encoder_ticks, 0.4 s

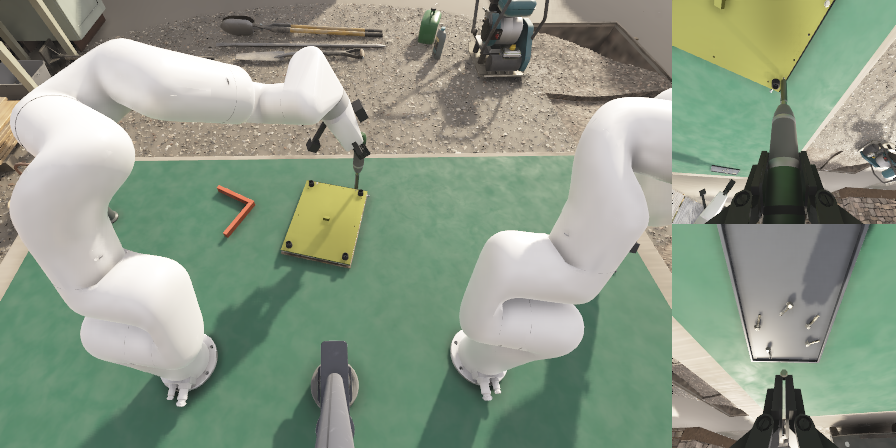R joints -10 23 -44 126 62 33 91, 392 -734 71, 36 -8 -93, 22 98 0, 3. L joints 10 19 29 108 14 35 130, 532 -72 204, 11 -44 -89, 97 24 0, 29. Camera -90 -1 795, 55 -1 -84, -2 -100 0
1931,2314,1553,3487,2752,2419,3086,3,2160,2266,2380,3271,2202,2451,3526,29

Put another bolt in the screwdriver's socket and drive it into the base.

1931,2314,1553,3487,2752,2419,3086,3,2161,2272,2380,3277,2204,2439,3521,0
